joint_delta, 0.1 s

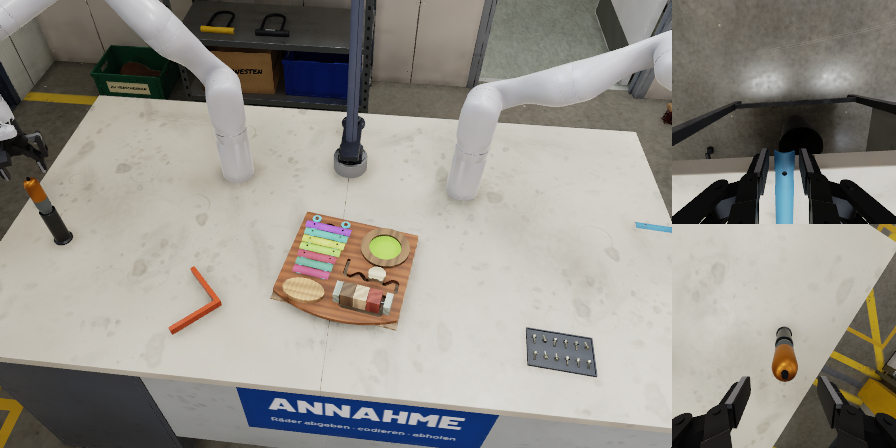R joints -72 33 -32 78 17 74 66, 359 -736 248, 0 0 -100, 45 -90 0, 70. L joints -74 58 15 68 -15 59 4, 154 919 22, -1 -5 -100, 100 -6 -1, 33. Camera 1191 87 1103, -65 -7 -75, -11 99 0

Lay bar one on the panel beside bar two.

L500502499504499492501500
